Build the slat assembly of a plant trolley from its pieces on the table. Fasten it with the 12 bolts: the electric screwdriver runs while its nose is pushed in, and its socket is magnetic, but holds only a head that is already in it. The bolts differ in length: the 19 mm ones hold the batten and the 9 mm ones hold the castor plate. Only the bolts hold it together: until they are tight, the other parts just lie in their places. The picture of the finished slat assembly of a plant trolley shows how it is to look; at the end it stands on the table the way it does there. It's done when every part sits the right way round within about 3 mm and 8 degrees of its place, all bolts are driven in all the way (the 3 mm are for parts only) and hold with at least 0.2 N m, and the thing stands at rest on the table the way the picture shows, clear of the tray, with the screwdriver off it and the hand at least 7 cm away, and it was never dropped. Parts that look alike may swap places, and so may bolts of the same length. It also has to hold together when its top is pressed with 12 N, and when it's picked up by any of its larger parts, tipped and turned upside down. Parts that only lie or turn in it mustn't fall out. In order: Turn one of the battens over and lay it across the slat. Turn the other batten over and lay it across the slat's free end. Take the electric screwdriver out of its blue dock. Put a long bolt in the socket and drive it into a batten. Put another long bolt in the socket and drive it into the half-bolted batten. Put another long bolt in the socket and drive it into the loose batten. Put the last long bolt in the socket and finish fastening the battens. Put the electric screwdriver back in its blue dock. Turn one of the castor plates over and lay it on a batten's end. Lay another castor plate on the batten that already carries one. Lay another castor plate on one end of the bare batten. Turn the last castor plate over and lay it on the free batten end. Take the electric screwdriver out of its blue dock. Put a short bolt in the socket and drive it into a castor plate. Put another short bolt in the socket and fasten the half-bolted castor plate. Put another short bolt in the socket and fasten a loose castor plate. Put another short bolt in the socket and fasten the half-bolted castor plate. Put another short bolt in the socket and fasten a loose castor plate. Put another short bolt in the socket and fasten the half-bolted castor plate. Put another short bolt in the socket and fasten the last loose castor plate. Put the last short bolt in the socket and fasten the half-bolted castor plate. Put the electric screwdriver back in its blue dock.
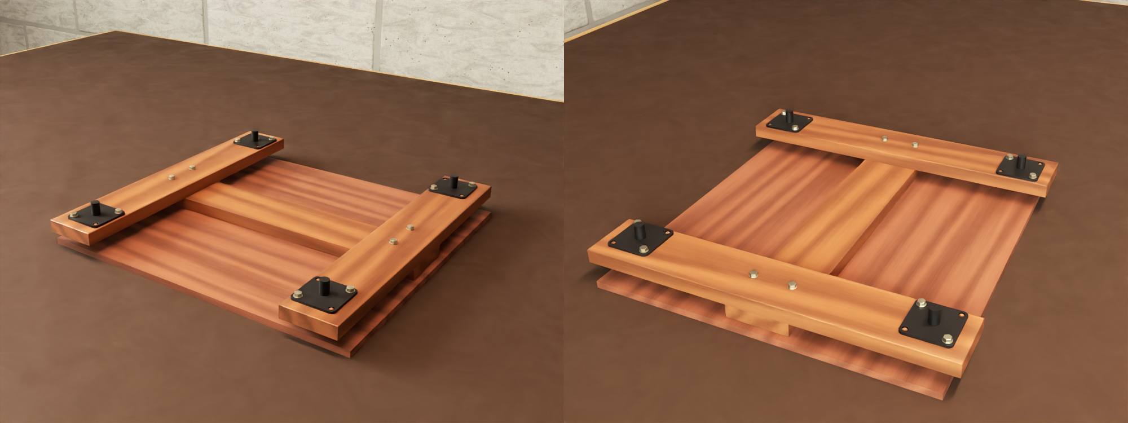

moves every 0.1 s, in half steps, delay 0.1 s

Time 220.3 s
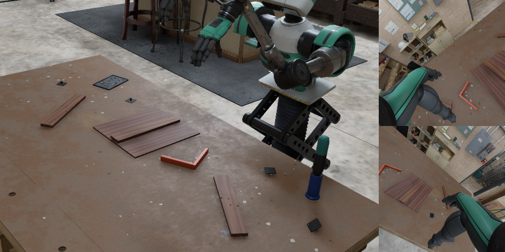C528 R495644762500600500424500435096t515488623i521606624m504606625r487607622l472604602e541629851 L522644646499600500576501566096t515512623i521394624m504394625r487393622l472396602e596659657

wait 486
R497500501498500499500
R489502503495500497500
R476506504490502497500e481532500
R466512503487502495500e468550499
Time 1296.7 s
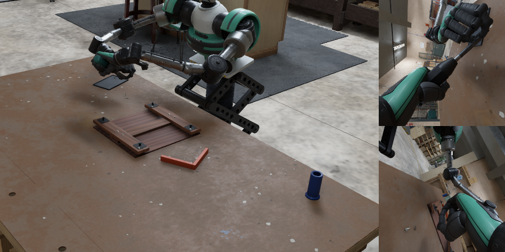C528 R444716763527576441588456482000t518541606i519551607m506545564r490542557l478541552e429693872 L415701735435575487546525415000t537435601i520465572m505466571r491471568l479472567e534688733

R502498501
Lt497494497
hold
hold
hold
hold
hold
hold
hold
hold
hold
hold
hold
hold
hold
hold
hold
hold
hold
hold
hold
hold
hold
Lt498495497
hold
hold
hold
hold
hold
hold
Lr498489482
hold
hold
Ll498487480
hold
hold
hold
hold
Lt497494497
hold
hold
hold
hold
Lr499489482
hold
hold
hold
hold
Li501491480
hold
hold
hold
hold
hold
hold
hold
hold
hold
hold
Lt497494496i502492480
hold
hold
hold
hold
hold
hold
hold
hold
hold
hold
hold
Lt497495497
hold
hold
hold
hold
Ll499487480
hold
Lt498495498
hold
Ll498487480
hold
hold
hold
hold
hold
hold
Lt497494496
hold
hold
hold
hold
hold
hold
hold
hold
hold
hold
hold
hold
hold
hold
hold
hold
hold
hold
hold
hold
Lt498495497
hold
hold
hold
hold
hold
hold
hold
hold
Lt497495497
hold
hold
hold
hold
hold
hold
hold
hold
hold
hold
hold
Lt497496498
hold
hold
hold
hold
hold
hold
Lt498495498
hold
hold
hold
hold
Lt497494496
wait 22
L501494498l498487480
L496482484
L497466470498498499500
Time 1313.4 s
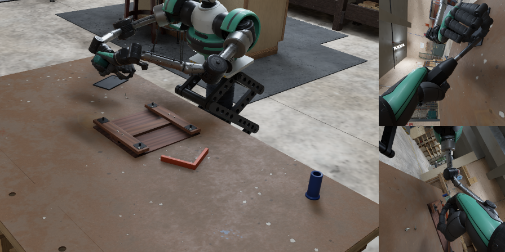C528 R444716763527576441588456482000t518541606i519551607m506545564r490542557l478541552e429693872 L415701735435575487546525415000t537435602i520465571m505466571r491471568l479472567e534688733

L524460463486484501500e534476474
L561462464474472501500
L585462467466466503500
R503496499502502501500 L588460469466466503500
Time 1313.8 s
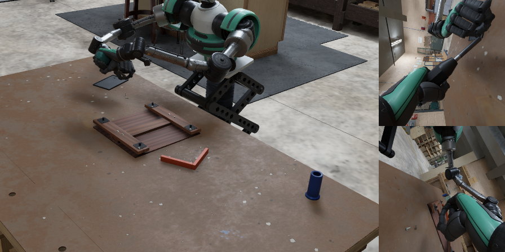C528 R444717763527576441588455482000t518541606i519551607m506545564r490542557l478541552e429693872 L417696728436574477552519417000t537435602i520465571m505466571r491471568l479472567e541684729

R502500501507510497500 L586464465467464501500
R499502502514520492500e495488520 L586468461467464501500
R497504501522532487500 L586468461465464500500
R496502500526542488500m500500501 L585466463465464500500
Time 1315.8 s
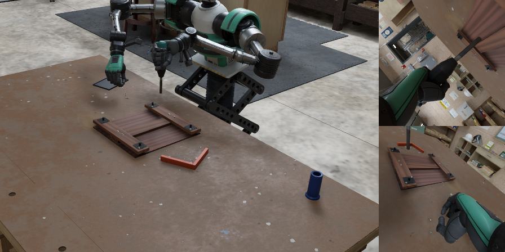C528 R439725763522597494477500403000t518537606i519557607m507544575r490540566l479539560e424668873 L482673700494509401598480493000t537435602i520464571m505466571r491471568l479472567e586676723

R501520503
Lt497494496
hold
hold
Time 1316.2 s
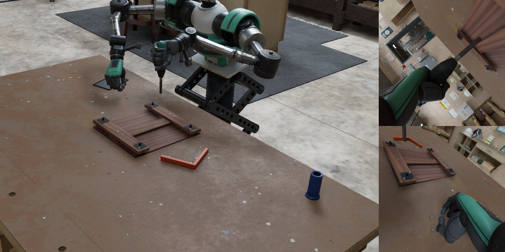C528 R439729763523597496475501403000t518537606i519557607m507544575r490540566l479539560e424670873 L481673700494509401598480493000t537435602i520464571m505466571r491471568l479472567e586676723

hold
hold
hold
Lt497495497
hold
hold
R500500500
hold
hold
hold
hold
Ll499487480
hold
Lt497496498
hold
hold
hold
hold
Ll498487481
Lr498489483
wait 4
Lt498496498
Lr499489483
hold
hold
R504500500500498500500 Ll498488480
R519504495500492500500
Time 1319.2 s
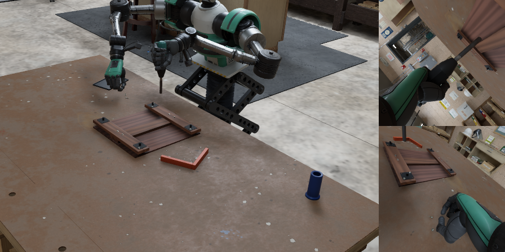C528 R439729763522597495475501403000t518537606i519557607m507544575r490540566l479539560e424670873 L481673700494509401598480493000t537435602i520464571m505466571r491471568l479472567e586676723

R530510492500486500500
R527518490500486500500
R517524494500490500500
R508528498
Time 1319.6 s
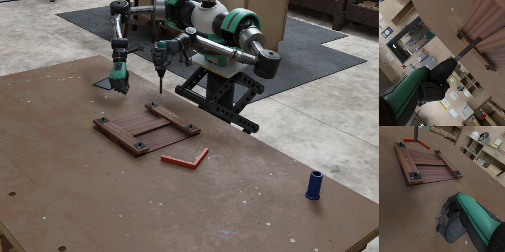C528 R444732761523597498483502401000t518537606i519557607m507544575r490540566l479539560e424672870 L481673700494509401598480493000t537435602i520464571m505466571r491471568l479472567e586676723

R500528500
R500524500e500504496
R500520500
R500516500
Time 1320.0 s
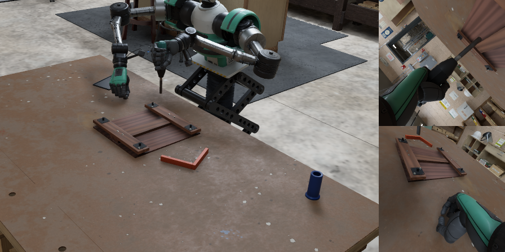C528 R444737761523597498484502401000t518537606i519557607m507544575r490540566l479539560e425674869 L481673700494509401598480493000t537435602i520464571m505466571r491471568l479472567e586676723

R502514501
R502508501 Ll499487480
Ri499501501
Ri499500501
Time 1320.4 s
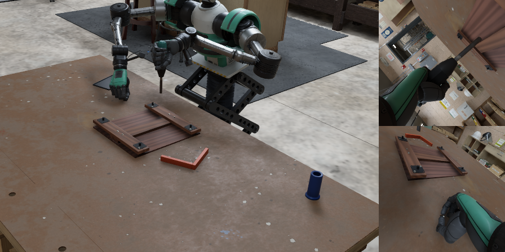C528 R444740761523597497484501401000t517537605i519557607m507544575r490540566l479539560e425675868 L482673700494509401598480493000t537435602i520464571m505466571r491471568l479472567e586676723

Rt500502499i500498499m500500498r500500498l500500498
Ri500497499m500500497r500500497l501500497
Rt500503499m500500497r500500497
Rm500500497r500500497l501500497 Lr499489482
Rm500500497r500500497
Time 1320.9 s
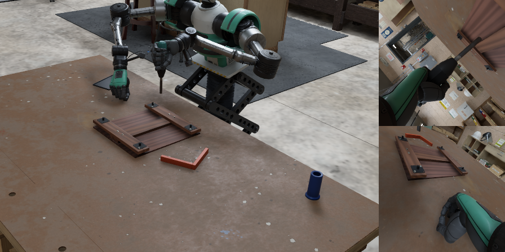C528 R444740761523597497484501401000t518538604i519555606m507544572r490540563l479539557e425675868 L481673700494509401598480493000t537435602i520464571m505466571r491471568l479472567e586676723

R501502503m500500497r500500497l500500498 Ll498488480
R501498503t500500501i500500501m500500497l500501498
R501496503i500501501r500501499
R502496504t500499501l500501500
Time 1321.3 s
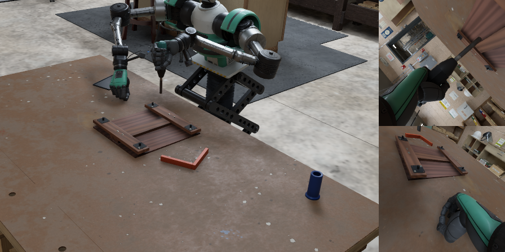C528 R444740761523597498484501401000t518539605i519555606m507544568r490540560l479540554e425675868 L481673700494509401598480493000t537435602i520464571m505466571r491471568l479472567e586676723

Rt500497502i499503502m499500504r500500504l500499504
R502500504m499500506l500499503
R500498500t500498501m500500503 Lt497495497
R500500500m500500502r500500502l500500502
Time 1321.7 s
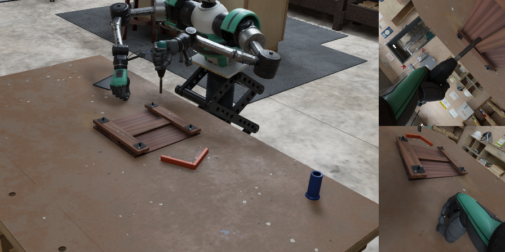C528 R444739761523597498484501401000t518538606i519557608m506544571r490540563l479539557e425675869 L481673700494509401598480493000t537435602i520464571m505466571r491471568l479472567e586676723

Rm500500502r500500502
Rt500499500r500500502
Ri500501500m500500502l500500501 Ll498487479
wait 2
R501502503 Lt497496498
R501504503
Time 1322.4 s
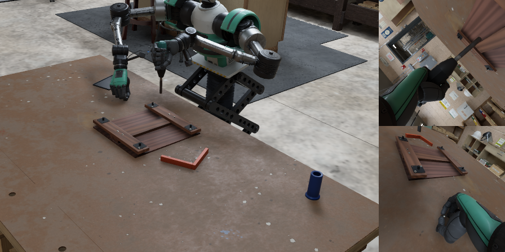C528 R444739761523597498484501401000t518536606i519558607m506543574r490540566l479539559e425675869 L481673700494509401598480493000t536435601i520464571m505466571r491471568l479472567e586676723

R499508502
Ll499487479
Rt500501500i500499500
Rt500503499i500497499m500500497r500500498l500500498
Rr500500497l501500497 Lr498489482
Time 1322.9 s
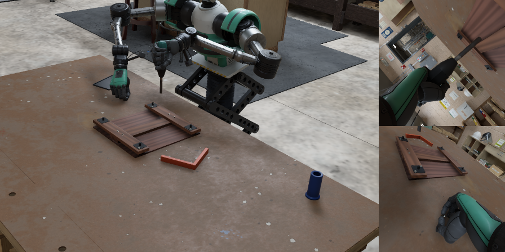C528 R444740761523597497484501401000t518536606i519558607m506543574r490540566l479539559e425675869 L482673700494509401598480493000t536435602i520464571m505466571r491471568l479472567e586676723

Rm500500497
Rm500500497r500500497l501501498
Rm500500497r500500497l500500498
Rt500501500i500499500m500500497l500500498 Ll498487480
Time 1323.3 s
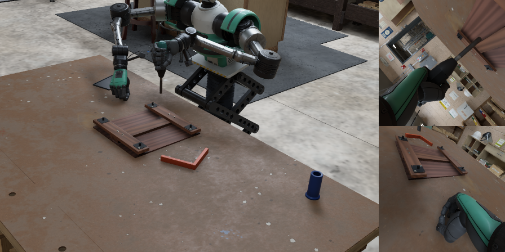C528 R444740761523597497484501401000t518539605i519555606m506543570r490540562l479540556e425675869 L482673700494509401598480493000t536435602i520464571m505466571r491471568l479472567e586676723

Rm500500497r500500497l500500498
Rt500501500m500500497l500501498
Ri500499500r499501498
Rm500501498l500501499 Lt498496498
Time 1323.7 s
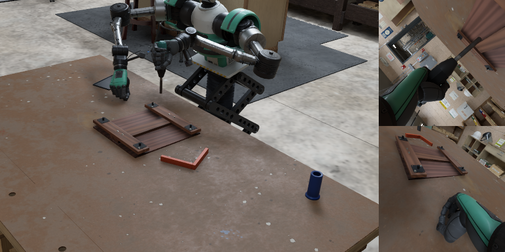C528 R444740761523597498484501401000t518539604i519555606m506543566r491540559l479540553e425675869 L481673700494509401598480493000t536435602i520464571m505466571r491471568l479472567e586676723

Rt500501500r500501499
Rr500501499
R502504501
hold
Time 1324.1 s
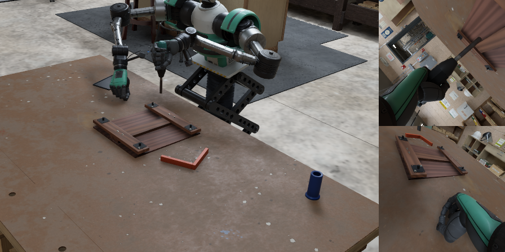C528 R444740761523597498484501401000t518540604i519554606m506544565r490541558l479541552e425675869 L481673700494509401598480493000t537435602i520464571m505466571r491471568l479472567e586676723

Rr500501500
hold
Lr499489483
hold
hold
hold
hold
hold
hold
hold
Lt497495498
hold
hold
hold
hold
Lt497495497
hold
Lt497495496r499489482
hold
hold
hold
hold
hold
Lt498496498
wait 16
R502500501
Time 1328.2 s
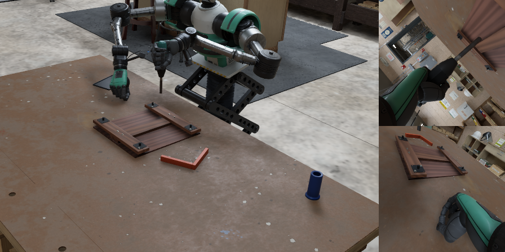C528 R444740761523597498484501401000t518540604i519554606m506544564r490542558l479541552e425675869 L481673700494509401598480493000t537434601i520464571m505466571r491471568l479472567e586676723

R503486499
R500470500t500501500 Lr498489482
R495458504i500499500
R489458514t500501500
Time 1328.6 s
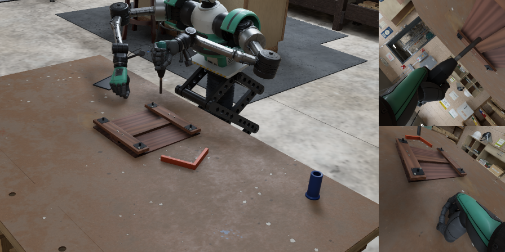C528 R444736761523597498484501401000t518540604i519554606m506544564r490542558l479541552e424674869 L481673700494509401598480493000t537434601i520464571m505466571r491471568l479472567e586676723

R478462529i500498500
R462462545
R447464561t499502500e499482564
R438464572t500502499
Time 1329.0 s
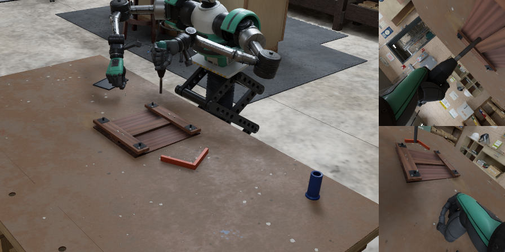C528 R438728768523597498484501401000t518540605i519554607m506544564r490542558l479541552e424671876 L481673700494509401598480492000t537434601i520464571m505466571r491471568l479472567e586676723

R438460577i500498499
R439458575t500502499
R444462569
R450468561
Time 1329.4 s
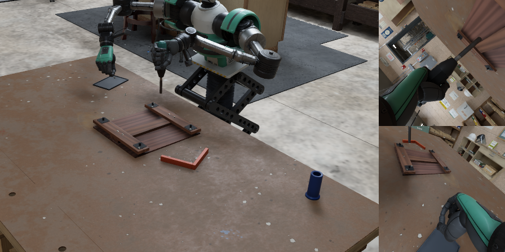C528 R426721782522597497484501401000t518540605i519554607m506544564r490542558l479541552e425668891 L481673700494509401598480492000t537434601i520464571m505466571r491471568l479472567e586676723

R463476546
R477486531
R491494515
Lt497495498r499489483
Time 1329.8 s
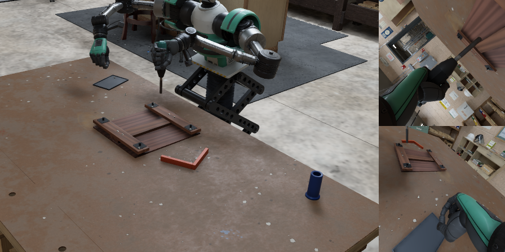C528 R418716792523597497484501401000t518540605i519554607m506544564r490542558l479541552e427668899 L481673700494509401598480493000t537434601i520464571m505466571r491471568l479472567e586676723

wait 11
Lr499489482
hold
hold
hold
hold
hold
Rt501502499
hold
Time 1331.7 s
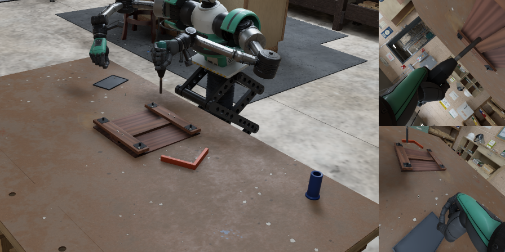C528 R418716792523597498484502401000t518540605i519554607m506544564r490542558l479541552e427668900 L481673700494509401598480493000t536435602i520464571m505466571r491471568l479472567e586676723

hold
hold
Lt498495497
hold
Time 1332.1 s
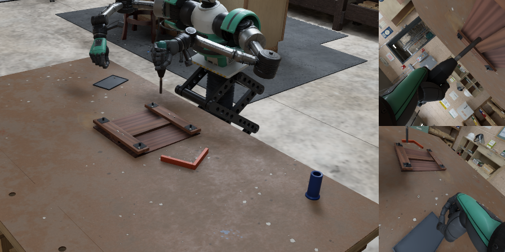C528 R418716792523597498484502401000t518540605i519554607m506544564r490542558l479541552e427668900 L481673700494509401598480493000t536435602i520464571m505466571r491471568l479472567e586676723

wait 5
Li501491480
R504498498499496502500
R510496495497492505500e498492496
R516498489496488507500
R519498488495484509500
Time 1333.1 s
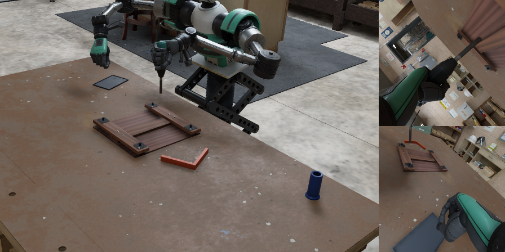C528 R419716791521598498488500401000t518540605i519554607m506544564r490542558l479541552e427667899 L481673700494509401598480493000t537435602i519464571m505466571r491471568l479472567e586676723

R518498485496482511500
R519500484495480513500
R520500482495480513500
R519502481493480512500 Lr498489482
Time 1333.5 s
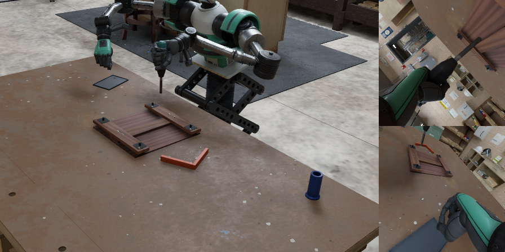C528 R422716788514599497500497400000t518540605i519554607m506544564r490542558l479541552e426667897 L481673700494509401598480493000t537435602i519464571m505466571r491471568l479472567e586676723

R519502481493480512500 Lt497495497
R519502484496480511500
R521502485496480511500
R520504486495480513500
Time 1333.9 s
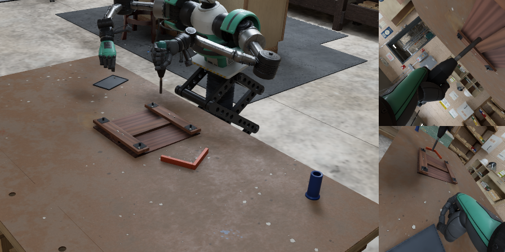C528 R426716784505600494517493402000t518540605i519554607m506544564r490542558l479541552e425668894 L481673700494509401598480493000t536435602i519464571m505466571r491471568l479472567e586676723

R521504485493480512500
R521502485494480510500
R523502486496482511500 Li502492480
R522500487495482513500
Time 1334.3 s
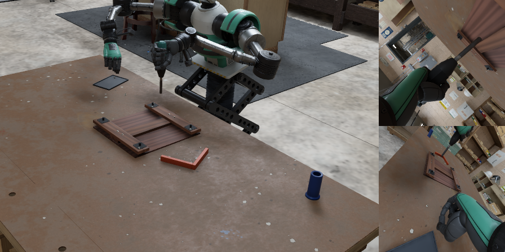C528 R430717781499600490530491405000t518540605i519554607m506544564r490542558l479541552e425669892 L481673700494509401598480493000t536435602i519464571m505466571r491471568l479472567e586676723

R520500486495480513500 L488502509507506500500
R520502486494480510500t500502500 L471508517514512499500
R518502485494480510500 L451516527522520499500
R518502485495480513500i501497499e499496483 L437522532529528499500
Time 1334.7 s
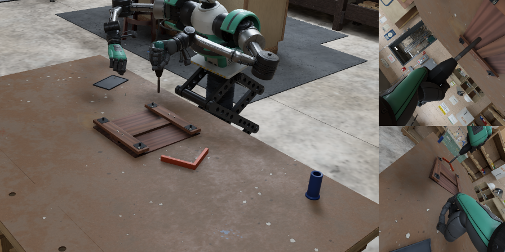C528 R434718777491598485545491411000t518541605i519554607m506544564r490542558l479541552e424670889 L477675702489515402597481486000t536435602i520464571m505466571r491471568l479472567e584677723

R519502484495480513500t500502499 L429524537534532497500r499489483
R521502485496480511500 L427524540534534497500
R521504485496480511500t500503499 L426528542534536497500
R519504484494480510500i500497498 L425528539536536498500
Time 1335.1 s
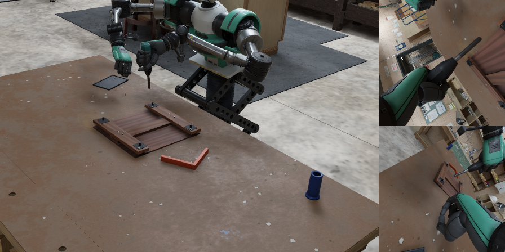C528 R438718774485597480559493419000t518541606i520554607m506544564r490542558l479541552e424670885 L461681710468537413591485461000t536435602i520464571m505466571r491471568l479472567e577678722

R519504484493480512500 L425528539536536498500l498488480e456504499
R518502485495482513500 L427528540536536498500
R520500486495482513500 L426528542536534498500
R518500485496480511500 L424528538536534498500
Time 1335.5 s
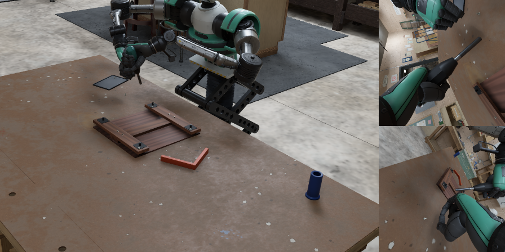C528 R442719770479594473570495429000t518541606i519554607m506544564r490542558l479541552e424671881 L445689719450556434578496437000t536435602i520464571m505466571r491471568l479472567e567680722

R515502486494480510500 L422528537536536498500
R514502485494480510500 L419526538536536498500l498487480
R511498486496484511500 L423526535534534497500
R507492485498488508500 L427528533533532496500
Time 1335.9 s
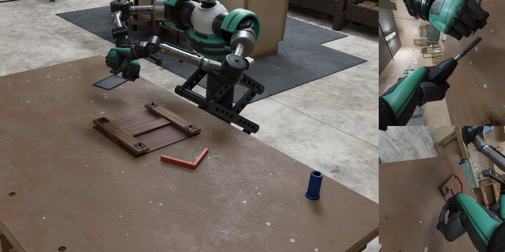C528 R445720766476591466580498440000t518541606i519554607m506544564r490542558l479541552e424672878 L427696727438570464560513421000t536435602i520464571m505466571r491471568l479472567e553683725

R500486481497492505500 L444524527527526498500
R492480479 L462518521519518500500
R493482484e500488484 L479508511510510499500
hold
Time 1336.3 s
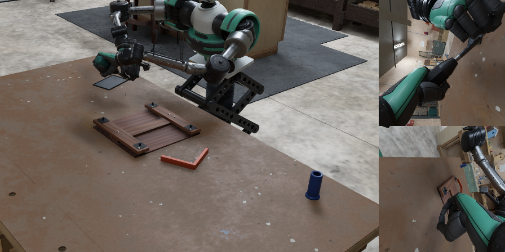C528 R444717762475590464583500444000t518541606i519554607m506544564r490542558l479541552e424672874 L416701733435575487547526415000t536435602i520464571m505466571r491471568l479472567e537687731

R500494500
Ll499487480
hold
R502498501 Lr499489482
hold
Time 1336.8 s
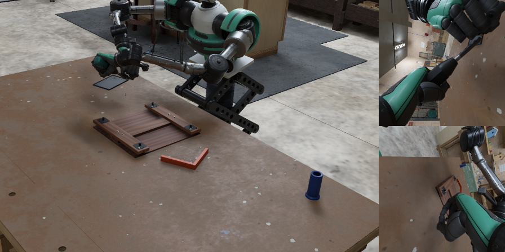C528 R444716762475590464583500444000t518541606i519554607m506544564r490542558l479541552e424670873 L415702733435575488546526415000t536435602i520464571m505466571r491471568l479472567e535687732

R502500501
hold
R502498501 Ll498487480
hold
hold
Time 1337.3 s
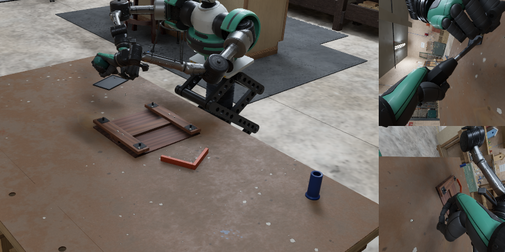C528 R444716762475590464583500444000t518541606i519554607m506544564r490542558l479541552e424670873 L416702733435575487546526415000t536435602i520464571m505466571r491471568l479472567e535687732

R500502500
hold
R502498501
hold
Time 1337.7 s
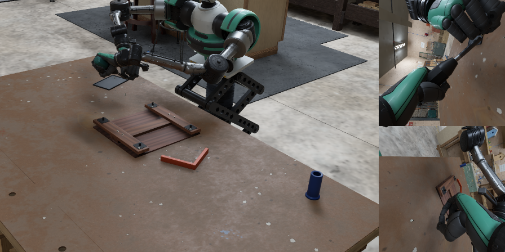C528 R444716761475590464583500444000t518541606i519554607m506544564r490542558l479541552e424671873 L416702733435575487546526415000t536435602i520464571m505466571r491471568l479472567e535687732

hold
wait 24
Lr498489483
R499500502498496496500
R497504501495490490500
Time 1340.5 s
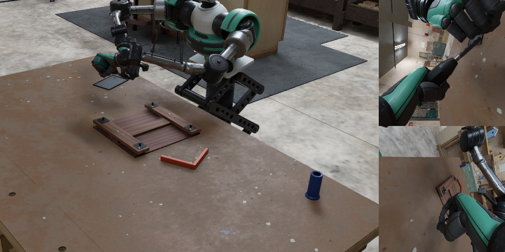C528 R444716762475590464583500444000t518541606i519554607m506544564r490542558l479541552e424670873 L416702733435575487546526415000t536435602i520464571m505466571r491471568l479472567e535687732

R497506501490488485500
R497504501490486485500
R498500499489486487500
R500498500489486487500
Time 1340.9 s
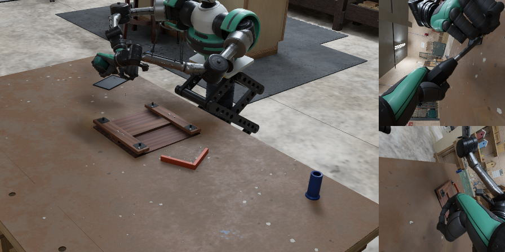C528 R444717761486589457586490451000t518541606i519554607m506544564r490542558l479541552e424675874 L415702733435575487546526415000t536435602i520464571m505466571r491471568l479472567e535687732

R500498500490486485500 Lr499489483
R500498500490486485500
R500500500489488487500t500503498 Lt498496498
R499500502489488487500
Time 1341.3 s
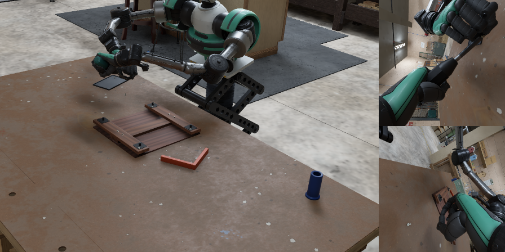C528 R444717761500587450589477461000t518541606i519554607m506544564r490542558l479541552e425681874 L416701733435575487546526415000t536435602i520464571m505466571r491471568l479472567e535687732

R499500502490486485500 Lm500489485
R500500500490486485500
R500500500490486485500
R499498502490486485500
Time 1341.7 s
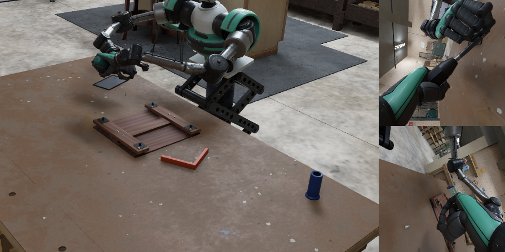C528 R444717761514582445589465472000t518541606i519554607m506544564r490542558l479541552e426686873 L416701733435575487546526415000t537435602i520464571m506466571r491471568l479472567e535687732

R499498502489486487500 Ll498487481
R500498500489486487500e507512481
R501500498490486485500
R501500498492488486500
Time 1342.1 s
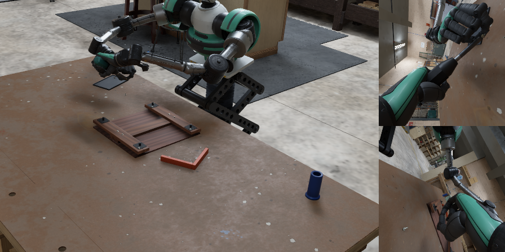C528 R444716761529576441588454484000t518541606i519554607m506544564r490542558l479541552e428690870 L416702733435575487546526415000t537435602i520464571m506466571r491471568l479472567e535687732

R502502501495492490500
hold
hold
hold
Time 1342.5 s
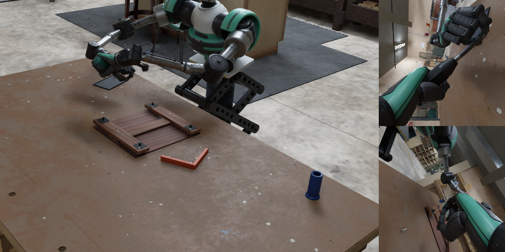C528 R445716760538571440585447491000t518541606i519554607m506544564r490542558l479541552e429692867 L415702733435575488546526415000t537435602i520464571m506466571r491471568l479472567e535687733

Lt497495497
hold
R500498500 Lr499489482l498487480
hold
Lm500490484
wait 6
Ll499487480
hold
hold
hold
Lt498496498
hold
hold
Li502491481l498488480
Lm499490484
hold
hold
R502498501498498499500
R497498501
